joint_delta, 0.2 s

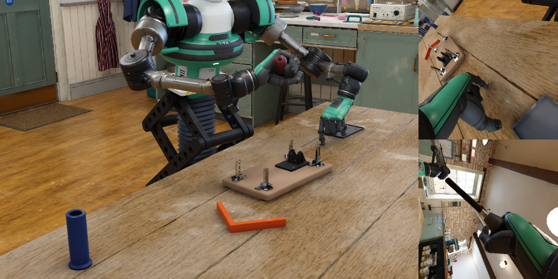R joints 67 47 -54 64 -6 59 32, 669 -191 303, 75 64 -17, -40 64 66, 0, tips 36 62 103, 20 36 70, 5 35 71, -9 30 68, -21 29 66. L joints 48 35 -42 86 75 -86 -64, 500 156 23, 2 17 -98, 10 98 17, 52, tips 14 -1 124, 15 -93 125, 6 -44 74, -10 -40 66, -22 -39 59. Torso joints 227. Base. Camera 1612 -1289 594, -73 60 -31, 64 77 -1

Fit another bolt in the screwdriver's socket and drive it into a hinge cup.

R501502498503499498504500t499503499i500509488m499506483r499511484l499510478 L500502501513500496512498t501498500i500504497m500500499r500500500l500500500 B500500500
